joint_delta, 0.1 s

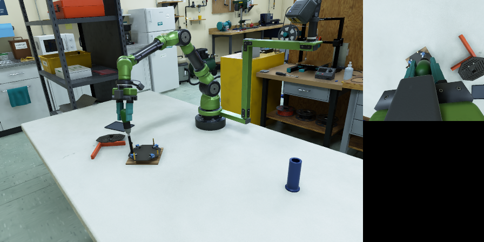R joints 10 26 10 84 -10 67 -46, 513 17 201, 25 18 -95, 39 -92 -7, 36. Camera 946 965 590, -56 -73 -38, -77 63 -6

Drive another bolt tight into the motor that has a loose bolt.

R500500500500500501500464
